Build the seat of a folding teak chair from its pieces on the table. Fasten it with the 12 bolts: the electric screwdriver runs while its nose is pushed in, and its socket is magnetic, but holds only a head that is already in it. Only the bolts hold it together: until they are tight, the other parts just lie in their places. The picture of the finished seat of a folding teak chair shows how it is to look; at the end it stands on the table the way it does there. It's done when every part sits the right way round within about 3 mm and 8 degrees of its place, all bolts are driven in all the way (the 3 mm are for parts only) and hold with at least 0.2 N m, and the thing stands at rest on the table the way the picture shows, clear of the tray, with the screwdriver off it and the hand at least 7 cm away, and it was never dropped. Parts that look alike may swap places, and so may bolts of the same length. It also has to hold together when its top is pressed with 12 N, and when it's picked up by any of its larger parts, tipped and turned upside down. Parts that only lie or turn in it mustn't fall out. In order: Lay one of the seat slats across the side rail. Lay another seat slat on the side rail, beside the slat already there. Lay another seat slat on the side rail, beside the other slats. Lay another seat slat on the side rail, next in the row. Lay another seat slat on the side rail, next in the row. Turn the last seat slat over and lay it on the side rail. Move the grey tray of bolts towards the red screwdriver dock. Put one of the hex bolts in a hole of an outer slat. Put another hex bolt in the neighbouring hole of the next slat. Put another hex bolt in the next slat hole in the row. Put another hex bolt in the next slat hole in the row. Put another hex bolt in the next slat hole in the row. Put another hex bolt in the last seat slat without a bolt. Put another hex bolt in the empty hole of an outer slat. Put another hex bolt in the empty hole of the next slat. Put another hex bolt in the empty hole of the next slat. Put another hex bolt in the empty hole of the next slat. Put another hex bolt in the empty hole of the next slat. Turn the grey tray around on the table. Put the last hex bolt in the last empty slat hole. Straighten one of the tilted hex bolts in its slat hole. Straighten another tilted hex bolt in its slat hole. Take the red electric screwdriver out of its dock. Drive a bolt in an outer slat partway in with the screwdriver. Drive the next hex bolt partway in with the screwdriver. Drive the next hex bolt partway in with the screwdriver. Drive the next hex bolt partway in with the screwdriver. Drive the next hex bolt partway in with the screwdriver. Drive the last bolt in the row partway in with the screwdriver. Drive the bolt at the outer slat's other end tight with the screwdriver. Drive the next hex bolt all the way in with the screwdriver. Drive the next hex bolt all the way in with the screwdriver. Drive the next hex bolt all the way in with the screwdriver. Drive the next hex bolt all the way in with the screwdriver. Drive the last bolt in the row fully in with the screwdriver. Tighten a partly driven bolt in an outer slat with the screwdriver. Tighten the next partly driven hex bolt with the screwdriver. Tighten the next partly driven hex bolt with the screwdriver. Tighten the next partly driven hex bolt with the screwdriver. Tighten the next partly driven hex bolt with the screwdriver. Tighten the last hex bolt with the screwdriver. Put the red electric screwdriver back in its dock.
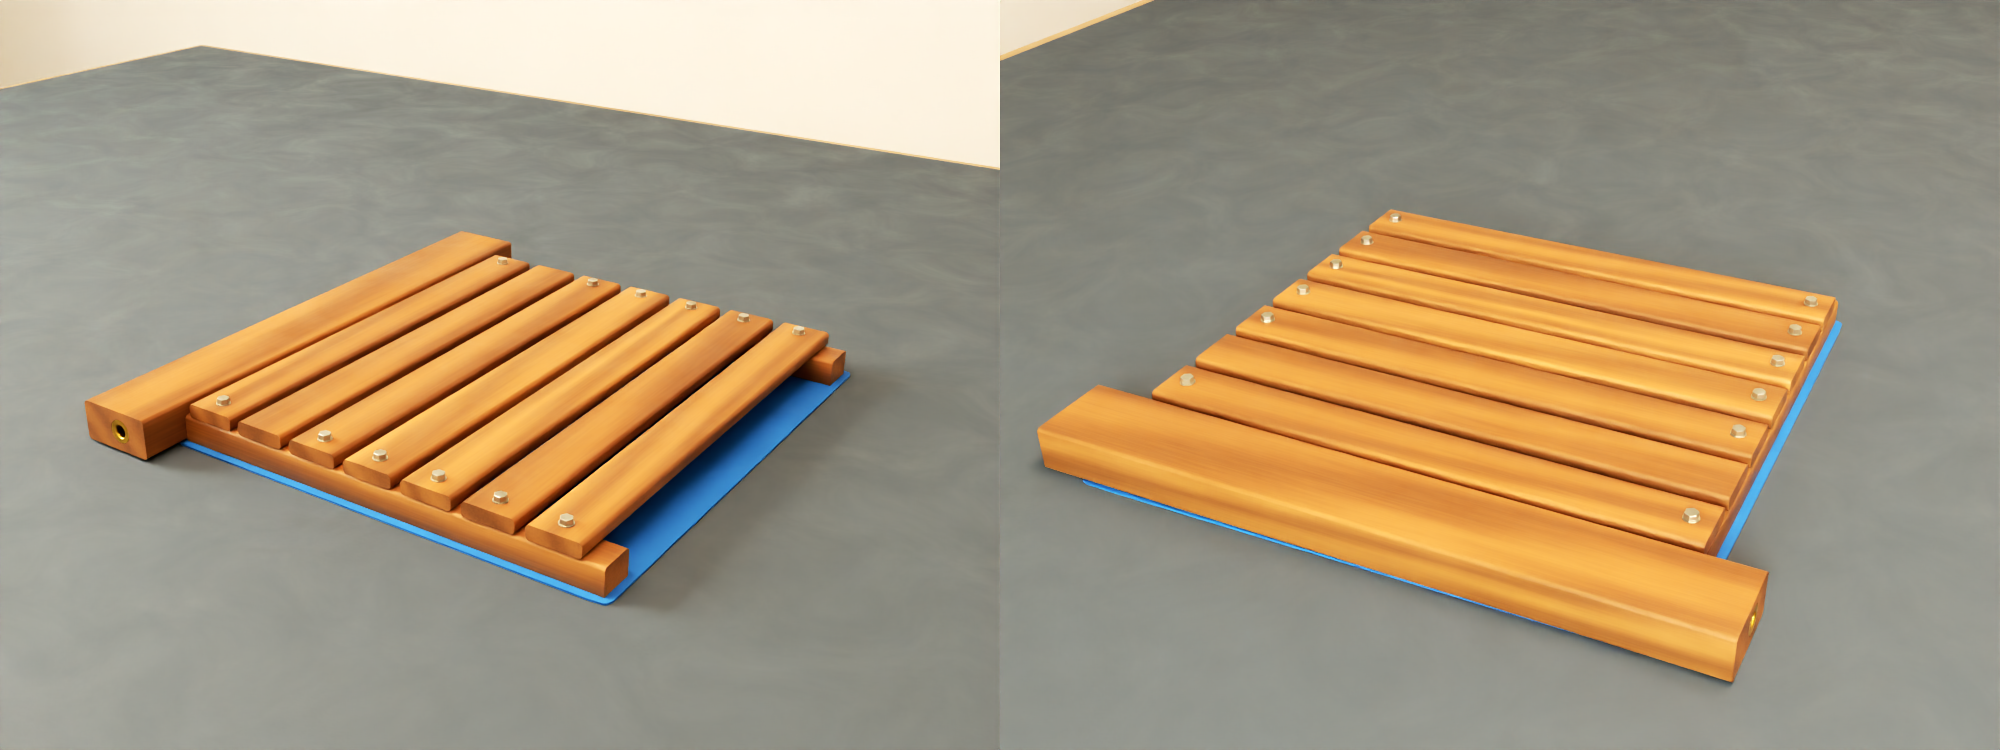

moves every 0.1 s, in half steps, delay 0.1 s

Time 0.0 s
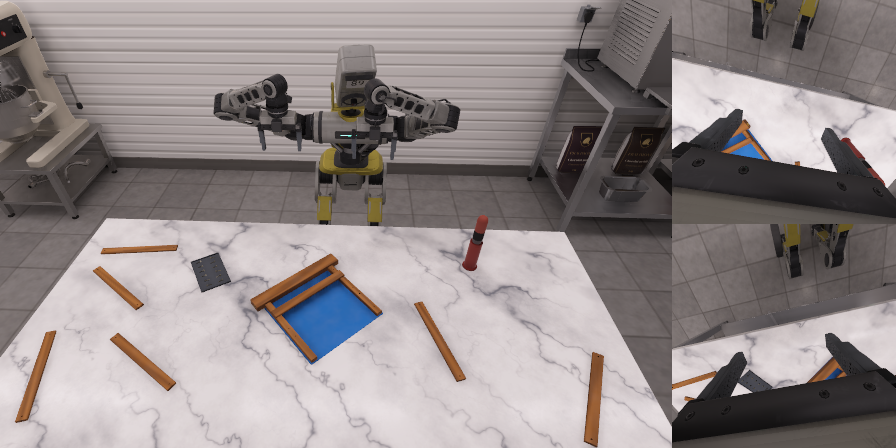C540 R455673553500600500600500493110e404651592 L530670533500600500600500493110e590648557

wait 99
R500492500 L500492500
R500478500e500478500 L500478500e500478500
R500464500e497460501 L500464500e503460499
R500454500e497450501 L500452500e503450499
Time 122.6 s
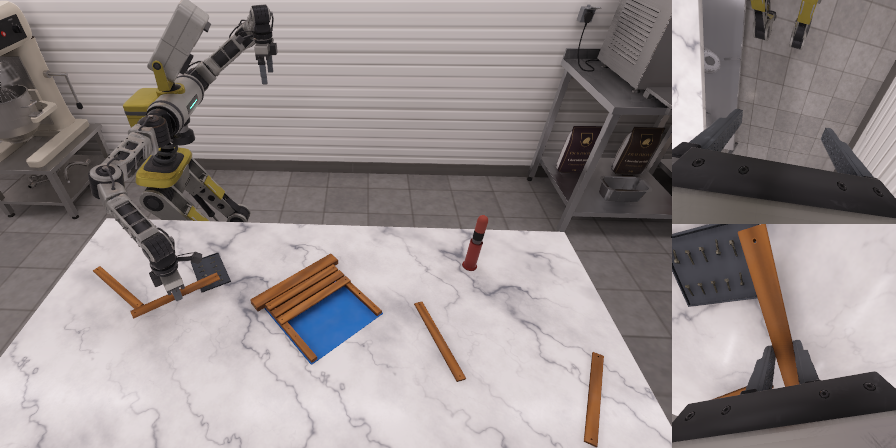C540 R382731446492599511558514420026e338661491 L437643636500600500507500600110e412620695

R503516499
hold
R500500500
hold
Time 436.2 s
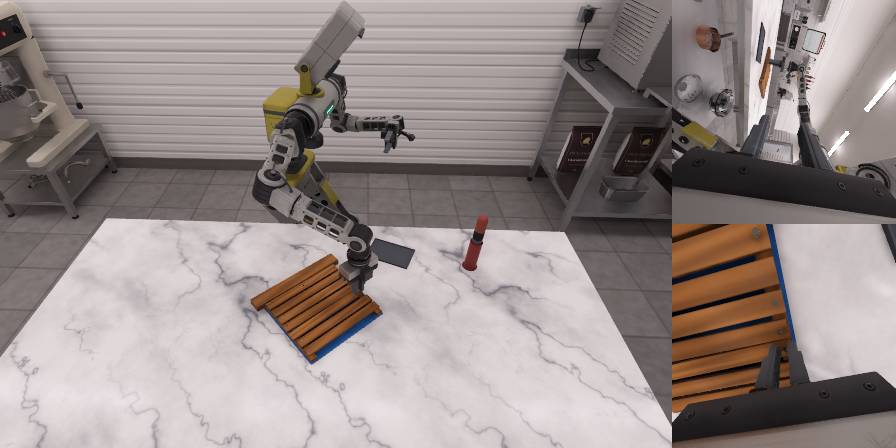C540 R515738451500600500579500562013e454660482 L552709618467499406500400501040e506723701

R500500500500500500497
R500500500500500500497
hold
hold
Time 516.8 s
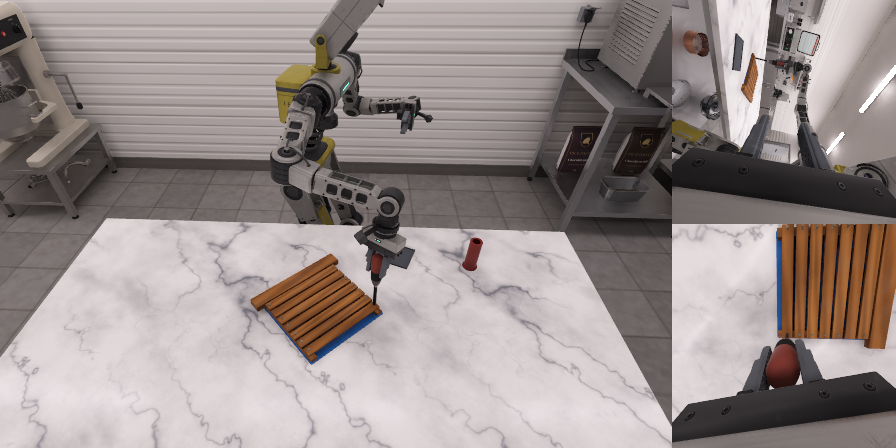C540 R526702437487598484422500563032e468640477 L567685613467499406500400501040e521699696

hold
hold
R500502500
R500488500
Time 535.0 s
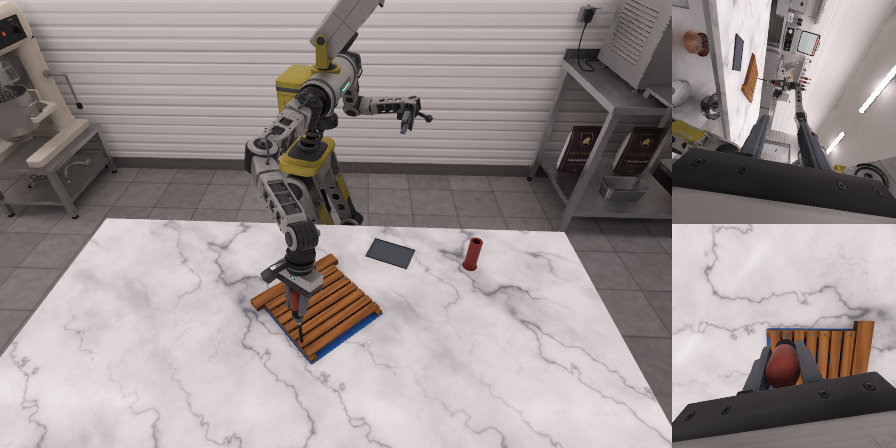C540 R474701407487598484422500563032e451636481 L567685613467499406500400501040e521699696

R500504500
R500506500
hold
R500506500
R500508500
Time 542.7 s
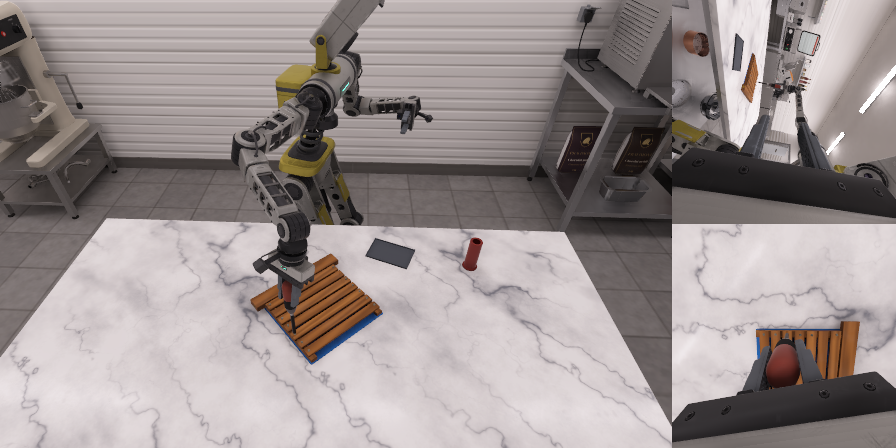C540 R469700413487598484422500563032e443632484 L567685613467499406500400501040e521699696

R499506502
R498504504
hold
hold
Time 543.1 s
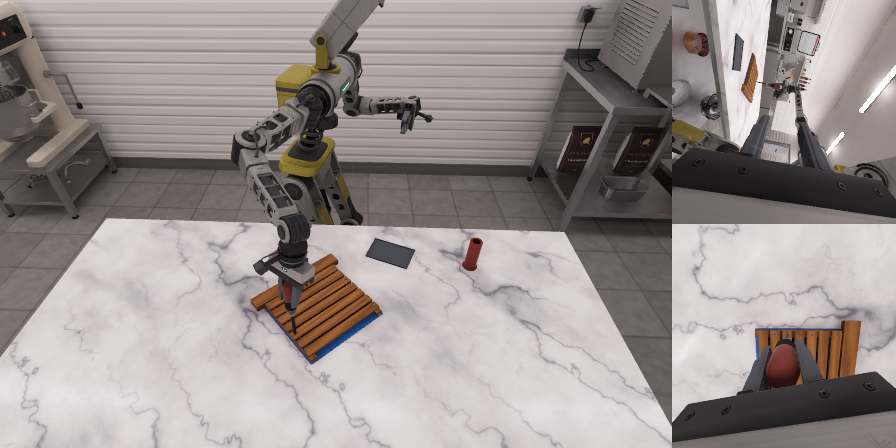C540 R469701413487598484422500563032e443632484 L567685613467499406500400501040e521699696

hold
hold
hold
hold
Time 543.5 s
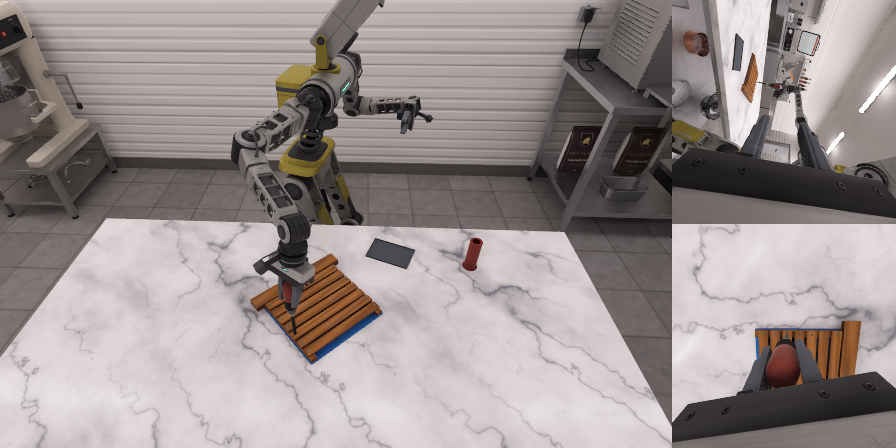C540 R469701413487598484422500563032e443632484 L567685613467499406500400501040e521699696

hold
R500504500
R500506500
hold
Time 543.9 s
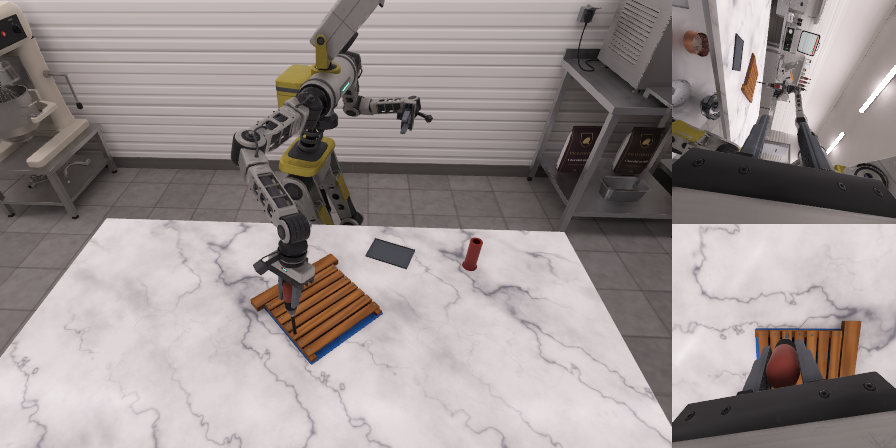C540 R469701413487598484422500563032e443632484 L567685613467499406500400501040e521699696

R500506500
R500508500
hold
hold
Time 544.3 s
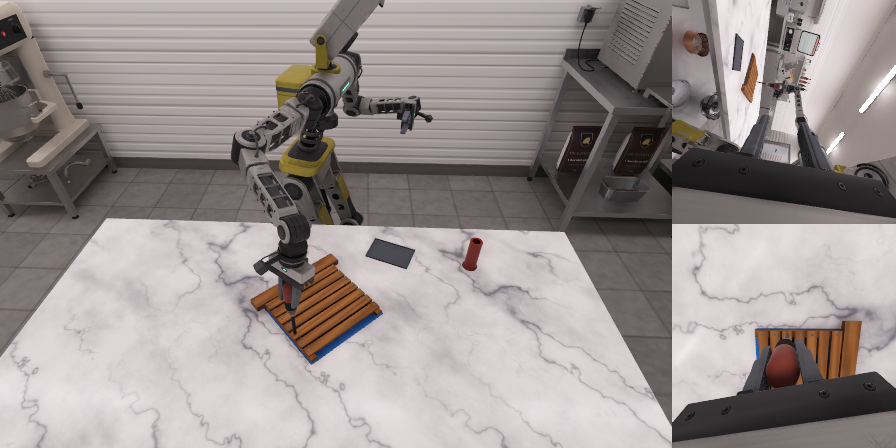C540 R469702413487598484422500563032e443632484 L567685613467499406500400501040e521699696

hold
R500508500
hold
hold
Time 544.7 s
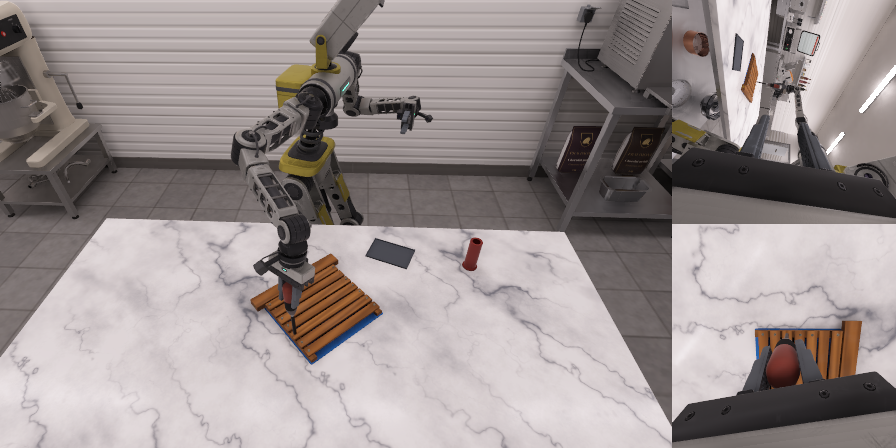C540 R469702413487598484422500563032e443632484 L567685613467499406500400501040e521699696

hold
R500508500
hold
hold
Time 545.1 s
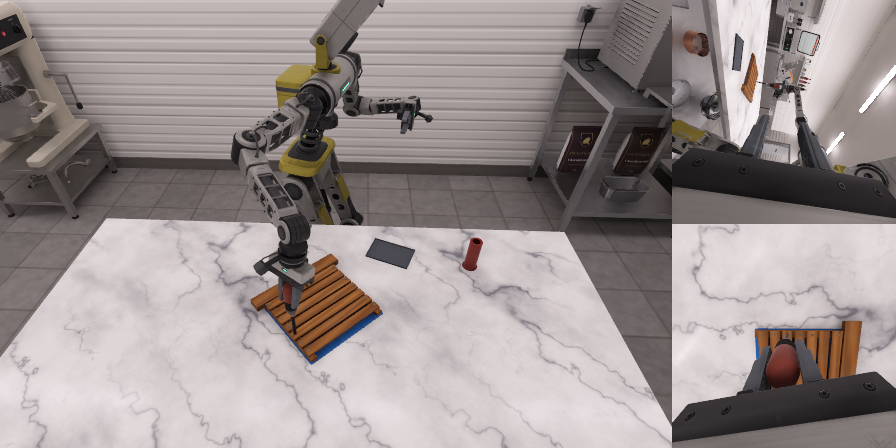C540 R469702413487598484422500563032e443632484 L567685613467499406500400501040e521699696

R500508500
hold
R500508500
hold
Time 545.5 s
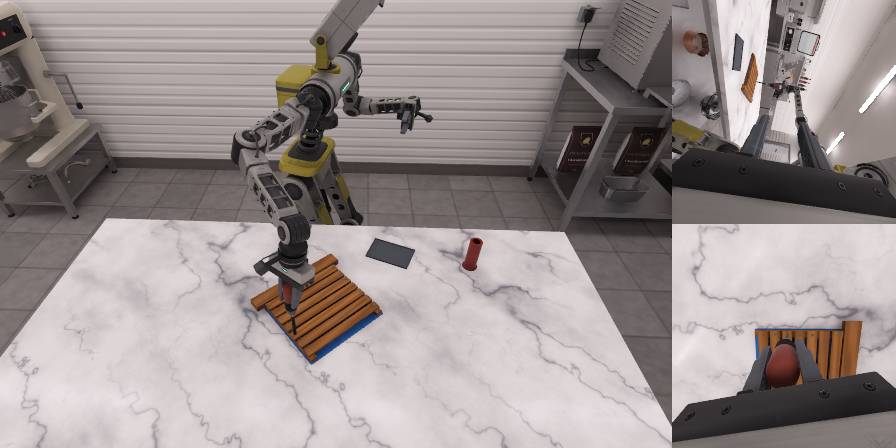C540 R469702413487598484422500563032e443632484 L567685613467499406500400501040e521699696

R500508500
hold
hold
hold
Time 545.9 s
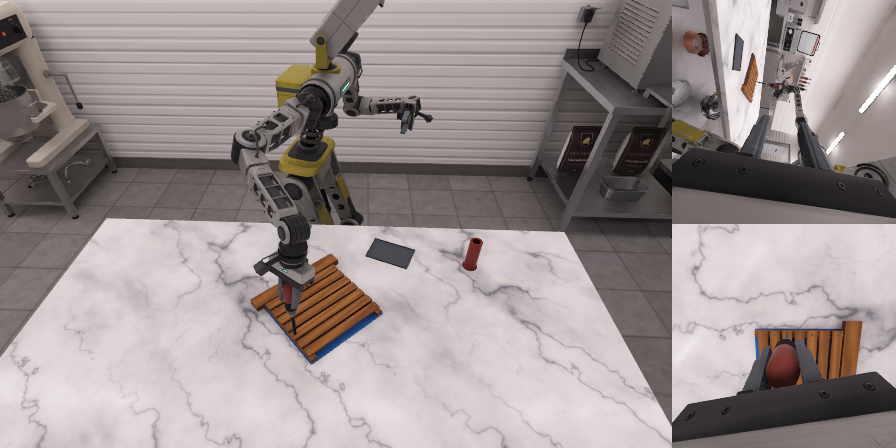C540 R469702413487598484422500563032e443632484 L567685613467499406500400501040e521699696

hold
hold
R500508500
hold
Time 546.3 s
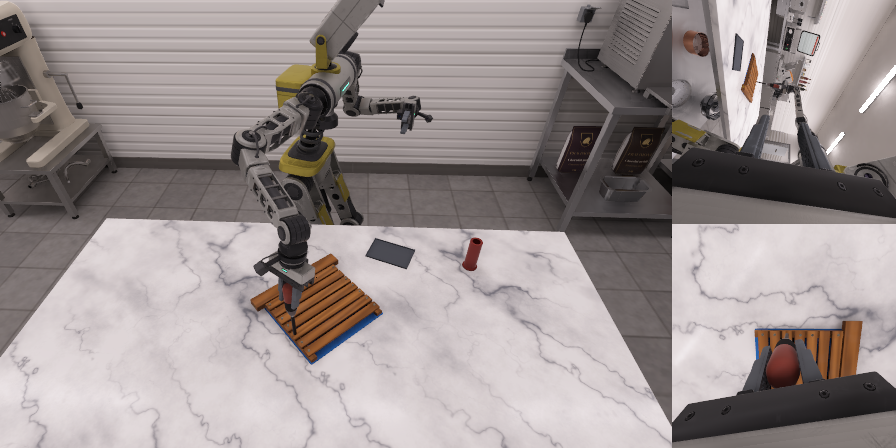C540 R469702413487598484422500563032e443632484 L567685613467499406500400501040e521699696

hold
hold
R500508500
hold
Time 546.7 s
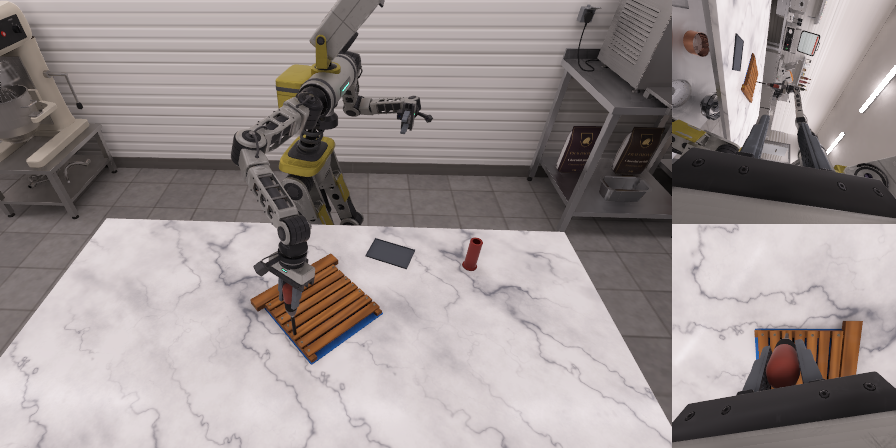C540 R469703413487598484422500563032e443632484 L567685613467499406500400501040e521699696

hold
hold
hold
R500508500
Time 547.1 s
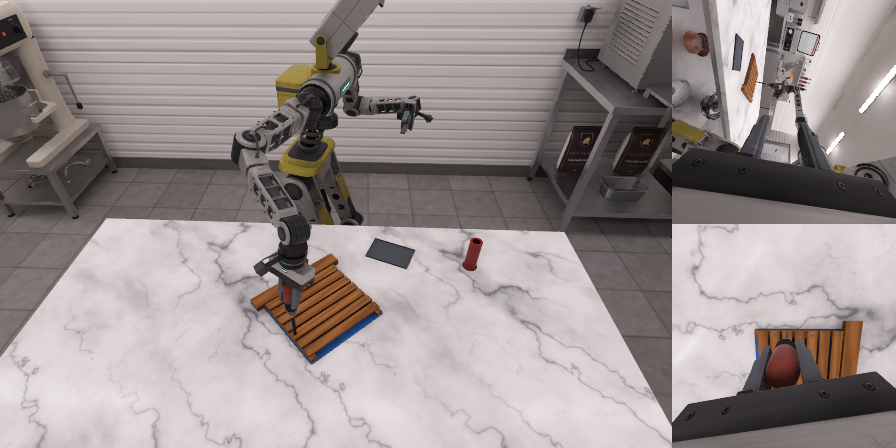C540 R469703413487598484422500563032e443632484 L567685613467499406500400501040e521699696

hold
hold
hold
hold
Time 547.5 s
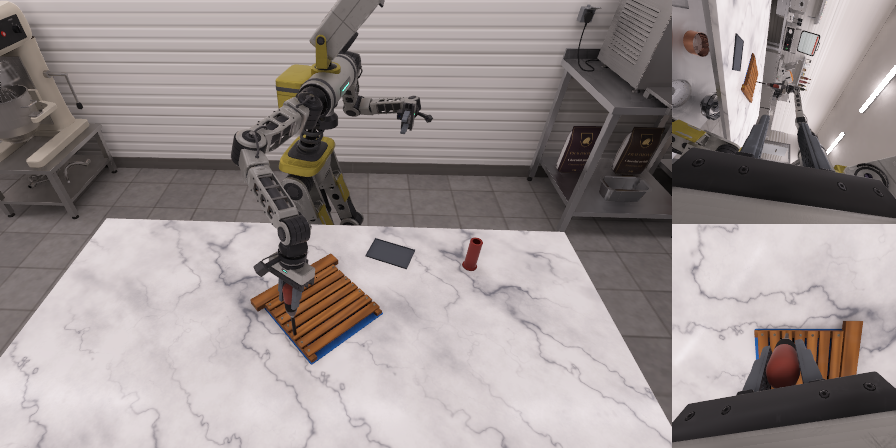C540 R469703413487598484422500563032e443632484 L567685613467499406500400501040e521699696

hold
hold
R500508500
hold
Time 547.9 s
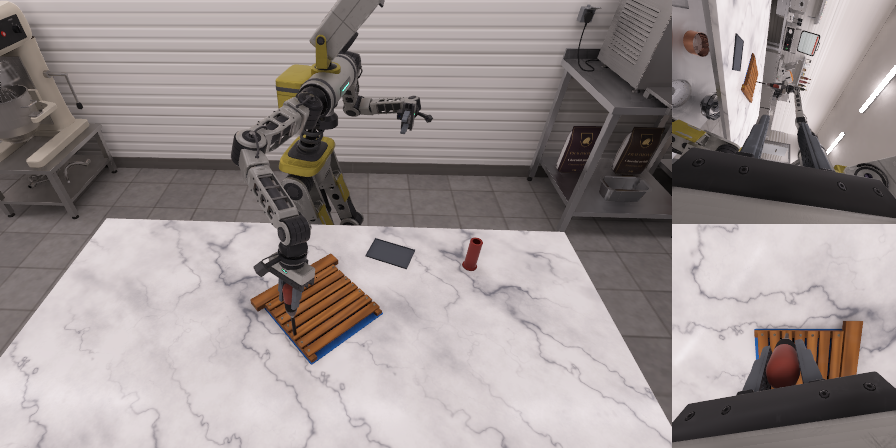C540 R469703413487598484422500563032e443632484 L567685613467499406500400501040e521699696

hold
hold
hold
hold
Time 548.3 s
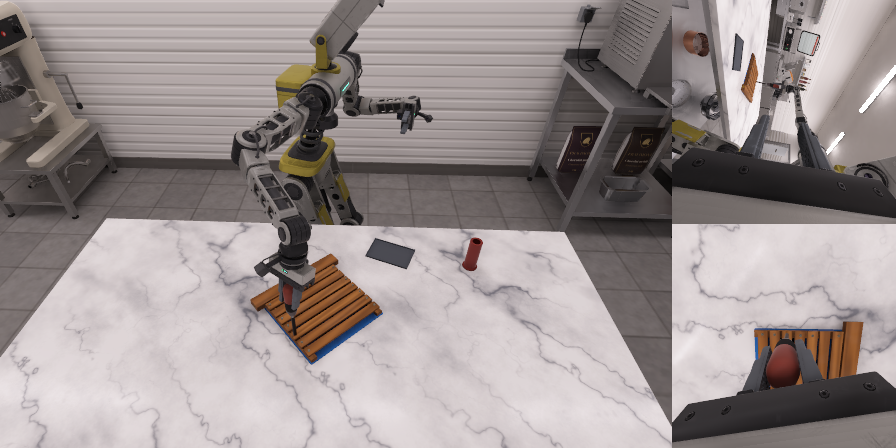C540 R469703413487598484422500562032e443632484 L567685613467499406500400501040e521699696

hold
R500508500
hold
hold
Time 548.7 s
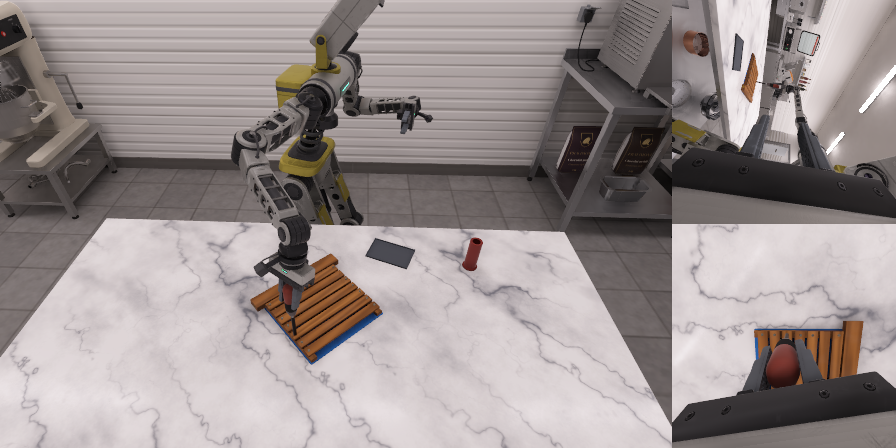C540 R469703413487598484422500563032e443632484 L567685613467499406500400501040e521699696

hold
hold
hold
hold
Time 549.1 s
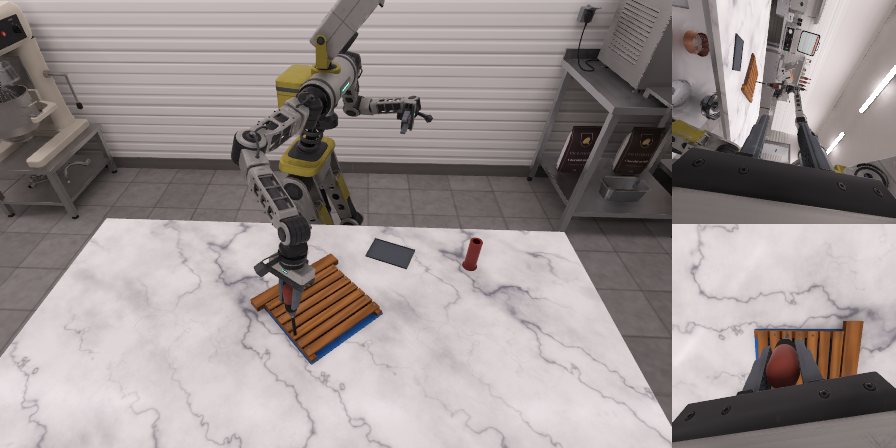C540 R469703413487598484422500563032e443632484 L567685613467499406500400501040e521699696

hold
hold
hold
hold
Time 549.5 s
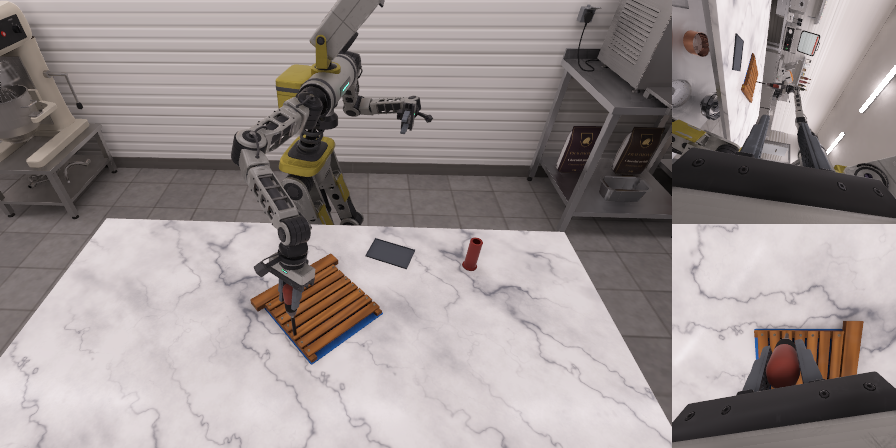C540 R469703413487598484422500563032e443632484 L567685613467499406500400501040e521699696

hold
hold
hold
R498498499
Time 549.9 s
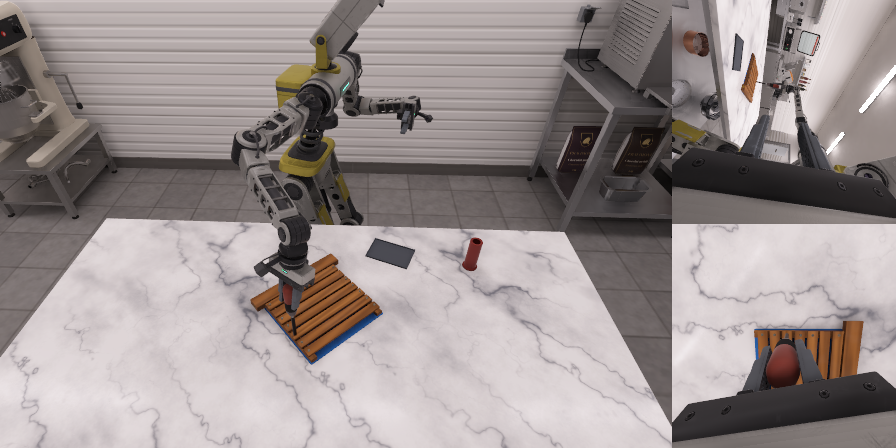C540 R469703413487598484422500563032e443632484 L567685613467499406500400501040e521699696

R498486499
R493476506
R488466514
R481474525
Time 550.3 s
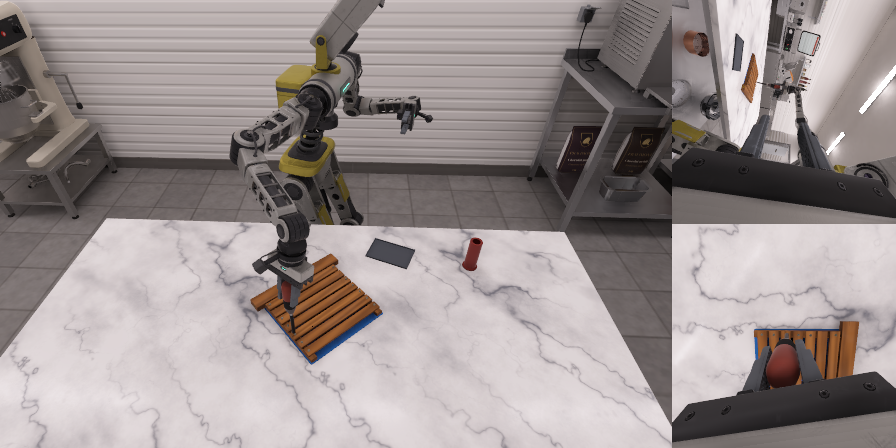C540 R468700414487598484422500563032e442632485 L567685613467499406500400501040e521699696

R476492531
R481504525
R490508513
R498506506
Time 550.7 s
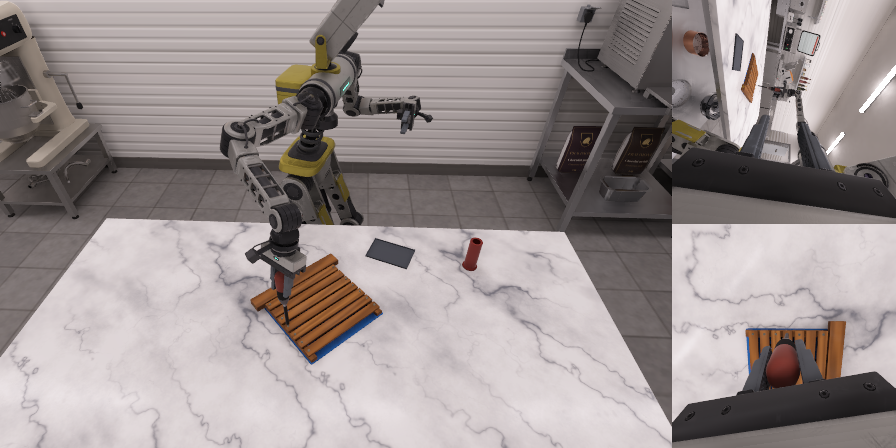C540 R464698419487598484422500563032e436628489 L567685613467499406500400501040e521699696

hold
hold
hold
hold
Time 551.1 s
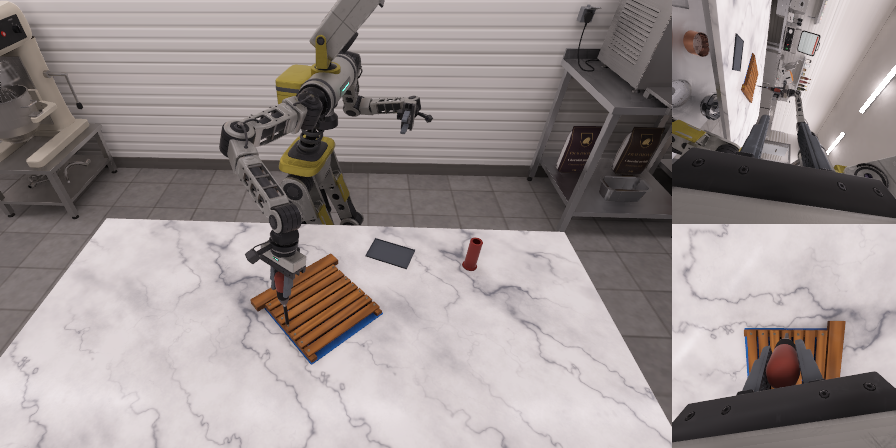C540 R463699420487598484422500563032e436628489 L567685613467499406500400501040e521699696

hold
hold
R500500500
R500506500
